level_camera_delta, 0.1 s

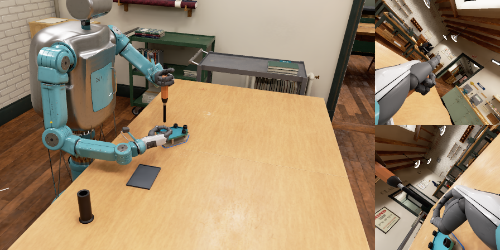R -70 644 1250, 29 -18 94, 95 -3 -30, 0, tips 19 41 106, 19 53 107, 7 45 62. L -102 425 1189, -40 -6 -91, -92 1 40, 0, tips 64 -96 80, 22 -37 61, 5 -35 58. Base. Camera 783, 2 45 89, 100 -4 0

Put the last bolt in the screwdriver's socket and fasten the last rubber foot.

R500500500496500497501t501505498i500495498m500500500 L499503498500500500500t500500500i500497497m501495497
